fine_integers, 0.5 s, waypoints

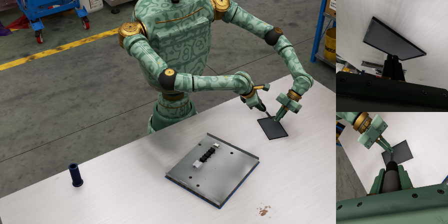R 538 138 190, 1 58 -81, 86 -42 -29, 29. L 542 255 49, 0 -66 -75, 99 9 -9, 2. Base. Camera 1606 -897 1380, -68 36 -64, 51 86 -5
53807,13811,19043,-22449,-12676,-4192,2939,54192,25545,4882,17020,19323,-7293,168,0,0,0

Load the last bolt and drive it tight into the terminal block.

53799,13788,19115,-22434,-12669,-4196,32,54058,25096,5697,17931,17907,-7033,0,1,10,0
